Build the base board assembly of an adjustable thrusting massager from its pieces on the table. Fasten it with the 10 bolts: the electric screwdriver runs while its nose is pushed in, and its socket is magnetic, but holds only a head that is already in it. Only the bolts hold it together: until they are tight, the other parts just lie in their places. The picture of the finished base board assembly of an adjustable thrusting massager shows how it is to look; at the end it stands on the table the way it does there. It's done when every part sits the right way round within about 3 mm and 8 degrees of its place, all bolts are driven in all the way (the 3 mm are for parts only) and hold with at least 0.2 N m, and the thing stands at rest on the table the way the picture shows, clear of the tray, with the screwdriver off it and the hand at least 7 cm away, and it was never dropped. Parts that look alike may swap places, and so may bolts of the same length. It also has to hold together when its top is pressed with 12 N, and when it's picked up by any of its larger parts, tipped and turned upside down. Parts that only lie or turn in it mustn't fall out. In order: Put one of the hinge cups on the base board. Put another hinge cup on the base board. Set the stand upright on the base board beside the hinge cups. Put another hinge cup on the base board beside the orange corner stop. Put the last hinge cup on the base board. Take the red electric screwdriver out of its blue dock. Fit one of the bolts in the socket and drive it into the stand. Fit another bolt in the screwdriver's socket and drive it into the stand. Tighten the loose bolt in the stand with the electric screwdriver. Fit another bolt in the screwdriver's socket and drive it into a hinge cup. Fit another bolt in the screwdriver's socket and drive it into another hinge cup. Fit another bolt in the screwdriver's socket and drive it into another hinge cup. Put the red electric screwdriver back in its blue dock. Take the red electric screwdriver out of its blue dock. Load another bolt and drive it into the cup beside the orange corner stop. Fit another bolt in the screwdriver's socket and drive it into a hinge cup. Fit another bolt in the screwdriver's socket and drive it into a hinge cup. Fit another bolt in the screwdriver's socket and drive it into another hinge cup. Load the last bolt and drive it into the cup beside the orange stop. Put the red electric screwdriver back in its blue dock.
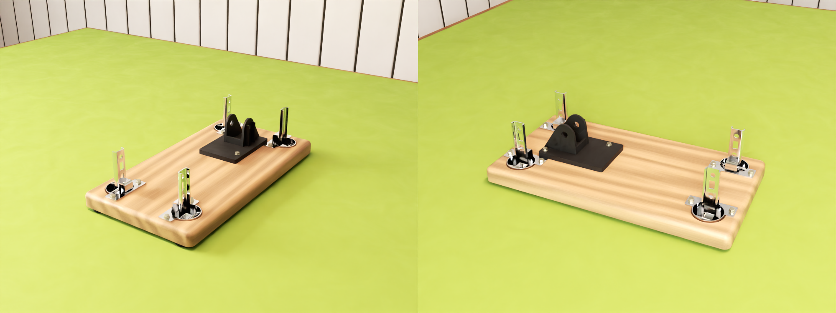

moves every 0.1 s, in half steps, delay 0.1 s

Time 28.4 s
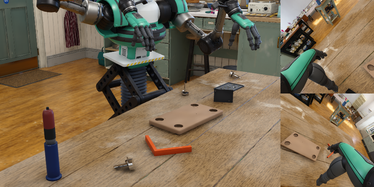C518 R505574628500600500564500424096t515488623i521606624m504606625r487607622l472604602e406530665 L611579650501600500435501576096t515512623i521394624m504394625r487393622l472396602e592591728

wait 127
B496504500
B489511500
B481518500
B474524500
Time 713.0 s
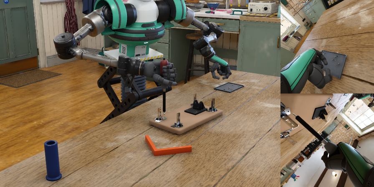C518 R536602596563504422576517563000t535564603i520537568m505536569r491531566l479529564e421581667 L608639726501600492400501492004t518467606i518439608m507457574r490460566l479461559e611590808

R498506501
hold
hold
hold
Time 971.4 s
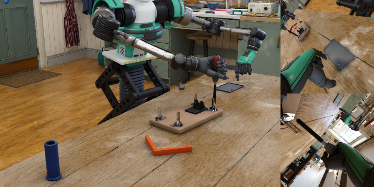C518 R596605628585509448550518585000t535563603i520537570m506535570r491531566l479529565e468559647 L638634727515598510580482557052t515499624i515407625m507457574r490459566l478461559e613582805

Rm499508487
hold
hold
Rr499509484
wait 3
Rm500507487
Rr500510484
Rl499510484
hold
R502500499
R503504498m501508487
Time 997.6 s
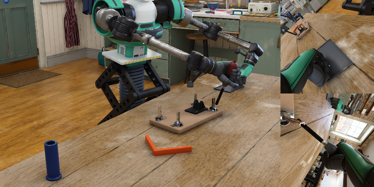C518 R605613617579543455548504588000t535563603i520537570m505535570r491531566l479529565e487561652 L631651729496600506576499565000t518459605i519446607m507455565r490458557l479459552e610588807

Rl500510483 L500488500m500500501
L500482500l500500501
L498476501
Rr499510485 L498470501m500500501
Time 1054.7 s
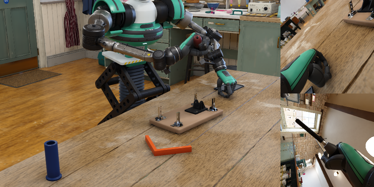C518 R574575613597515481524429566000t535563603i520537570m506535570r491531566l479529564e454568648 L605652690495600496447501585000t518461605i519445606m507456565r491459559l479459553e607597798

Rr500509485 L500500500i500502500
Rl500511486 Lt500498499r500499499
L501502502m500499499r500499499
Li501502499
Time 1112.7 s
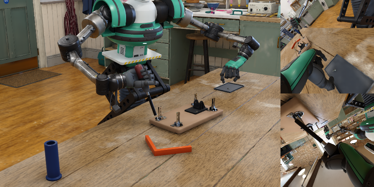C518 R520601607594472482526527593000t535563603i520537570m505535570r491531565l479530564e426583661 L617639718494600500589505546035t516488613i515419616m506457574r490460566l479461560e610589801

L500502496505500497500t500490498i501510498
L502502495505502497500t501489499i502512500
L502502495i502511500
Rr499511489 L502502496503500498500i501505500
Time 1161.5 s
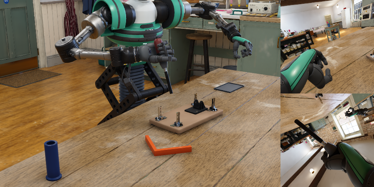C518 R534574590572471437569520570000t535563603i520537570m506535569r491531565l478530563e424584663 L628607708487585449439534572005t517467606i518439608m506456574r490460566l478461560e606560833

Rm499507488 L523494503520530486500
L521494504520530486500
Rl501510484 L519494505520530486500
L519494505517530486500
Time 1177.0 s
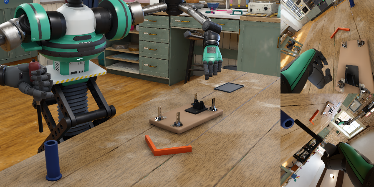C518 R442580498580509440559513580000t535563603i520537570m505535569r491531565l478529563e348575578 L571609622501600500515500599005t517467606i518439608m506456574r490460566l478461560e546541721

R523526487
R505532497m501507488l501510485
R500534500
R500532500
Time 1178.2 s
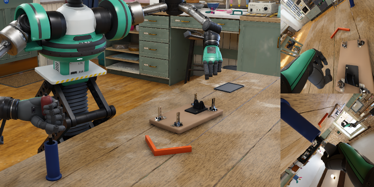C518 R448605494580508440559513580000t535563603i520537570m506535569r491531565l479530563e358587577 L571609623501600500515500599005t517467606i518439608m506456574r490460566l478461560e546541721

R498524501
R498518501
Rm499507488
hold
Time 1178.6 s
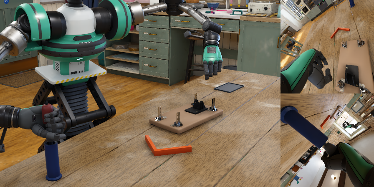C518 R448610494580508440559514580000t535563603i520537570m506535569r491531565l479530563e359589577 L571609623501600500515500599005t517467606i518439608m506456574r490460566l478461560e546541721

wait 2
Rr499511490l499510486
hold
R500500500m500507488
R500504500
R501506502
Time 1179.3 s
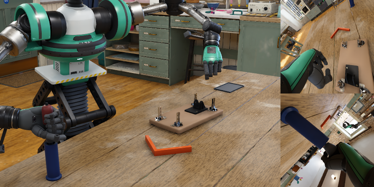C518 R448611494580508440559514580000t535563603i520537570m505535569r491531565l478530563e360589577 L571609623501600500515500599005t517467606i518439608m506456574r490460566l478461560e546541721

R501506502
R501508502l500510485
R501508502m501507488
R499508503
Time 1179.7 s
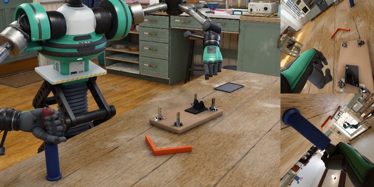C518 R448613494580508440559514580000t535563603i520537570m505535569r491531565l478530563e360590577 L571609623501600500515500599005t517467606i518439608m506456574r490460566l478461560e546541721

R498508501
R500508500
R500498500
hold
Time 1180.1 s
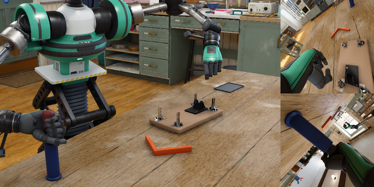C518 R448614494580508440559513580000t535563603i520537570m506535569r491531565l478530563e361590577 L571609623501600500515500599005t517467606i518439608m506456574r490460566l478461560e546541721

hold
hold
Rm500507488
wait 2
Rt499502499i500503496m500502497r499504496l500506493
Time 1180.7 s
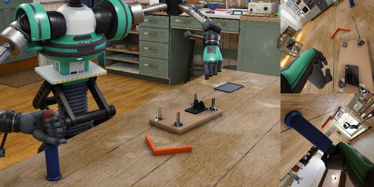C518 R448614494580508440559514580000t535563603i520537570m506535569r491531565l478530563e361590577 L571609623501600500515500599005t517467606i518439608m506456574r490460566l478461560e546541721

R501498502500500500500t499498503i500501502m500502499
Rt497484514i501502526m500502510r499503502l500505494
Rt495456523i502525550m499524542r499511532l500503512
Rt485439517i503556549m499551551r497541553l496521537
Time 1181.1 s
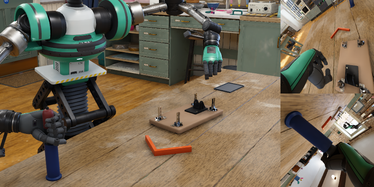C518 R448614495580508440559514580000t535558608i520536578m505536574r490531568l477531566e360590577 L571609623501600500515500599005t517467606i518439608m506456574r490460566l478461560e546541721

R503500498t485452507i501560525m499560537r497564547l494558539
Rt488466497i499540502m499545511r497556521l492567520
Rt493484497i499517497r501529502l498547498
Rt496492498i500508498m500510499r501515498l502516495
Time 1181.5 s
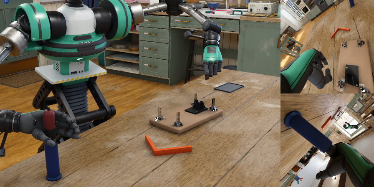C518 R448614495580508440559513580086t520496625i521598626m504596626r487591624l470585609e360590577 L571609623501600500515500599005t517467606i518439608m506456574r490460566l478461560e546541721

Rt498497499i500503499r501510498l502505497
R500500500l501503498
R486500508
R471502519
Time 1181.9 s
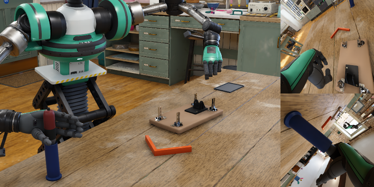C518 R448614495580508440559513580096t516488623i521605624m504606625r488606622l473601604e360590577 L571609623501600500515500599005t517467606i518439608m506456574r490460566l478461560e546541721

R458502531
R451498539
R448496541
R449498540
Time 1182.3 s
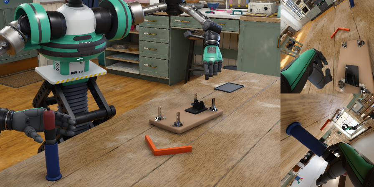C518 R440614500579508440559513580096t516488623i521605625m504606625r488607622l473601604e350588582 L571609623501600500515500599005t517467606i518439608m506456574r490460566l478461560e546541721

R449502540
R449502540
R455500535
R465498527
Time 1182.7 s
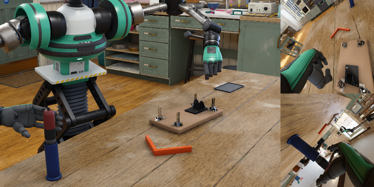C518 R429614509579509440559513580096t516488623i521605625m504606625r488607622l473601604e338580588 L571609623500600500515500599005t517467606i518439608m506456574r490460566l478461560e546541721

R481498515
hold
hold
hold
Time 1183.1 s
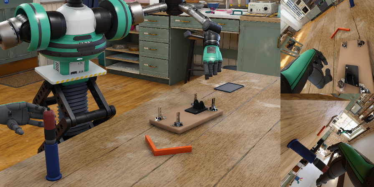C518 R424614513579508440559513580096t516488623i521605625m504606625r488607622l473601604e335575590 L571609623501600500515500599005t517467606i518439608m506456574r490460566l478461560e546541721

hold
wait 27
L499498503t500503500i499497500
L503496517t500506500i499494500
L507494533t500502500i499497500
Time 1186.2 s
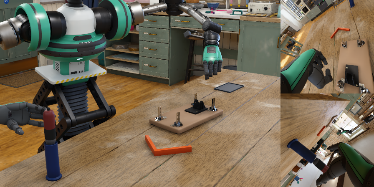C518 R425614512580508440559513580096t516488623i521605625m504606625r488607622l473601604e335575590 L571609623501600500515500599007t517469606i518437608m506456574r490460566l478461560e546541721

L510492545t499506500i499494500
L510490550t500503500i500497500
L510490550t499508501i499493500
L513492550t500503501i500498500
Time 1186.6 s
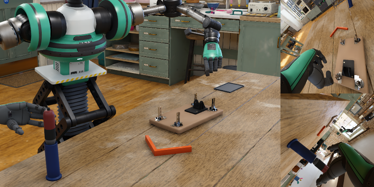C518 R425614513580508440559513580096t516488623i521605625m504606625r488607622l473601604e335575590 L573607633501600500514500599016t517475606i517431608m506456574r490460566l478461560e544544729

L513492550t499506500i499494500
L513490552t500502500i500498500
L513490552t499507501i499493501
L513490550t500503500i500497500
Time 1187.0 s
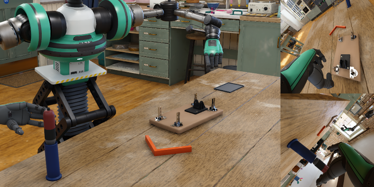C518 R424614512580508440559513580096t516488623i521605625m504606625r488607622l473601604e335575590 L576605643501600500514500599025t516481607i516426608m506456574r490460566l478461560e541551738

L512492549t499507505i499493505
L509492548t499504505i499497502
L509492543t499506508i499493509
L507492533t500507511i500493514
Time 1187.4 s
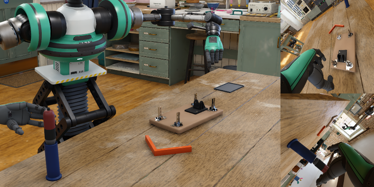C518 R425614512580508440559513580096t516488623i521605625m504606625r488607622l473601604e335575590 L578603654501600500514500599035t515488612i515419612m506456574r490460566l478461560e537560745

L504494519t501512511i500487512
L501498506t498517506i500488505
Lt501515502i500486499
hold
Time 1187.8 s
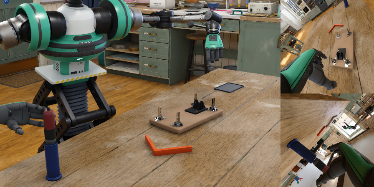C518 R424614512580508440559513580096t516488623i521605625m504606625r488607622l473601604e335575590 L579603657501600500514500599061t514505624i515402626m506456574r490460566l478461560e535563747

Lt501505499
hold
hold
hold
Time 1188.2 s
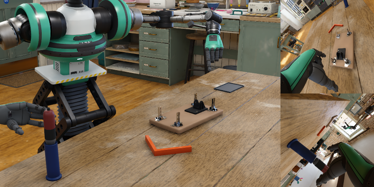C518 R425614513580508440559513580096t516488623i521605625m504606625r488607622l473601604e335575590 L579603657501600500514500599071t516512623i515395624m506456574r490460566l478461560e535563747

hold
hold
hold
hold
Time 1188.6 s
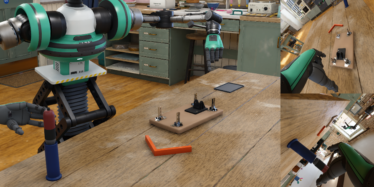C518 R425614512580508440559513580096t516488623i521605625m504606625r488607622l473601604e335575590 L579603657501600500514500599071t516512623i515395624m506456574r490460566l478461560e535563747

done
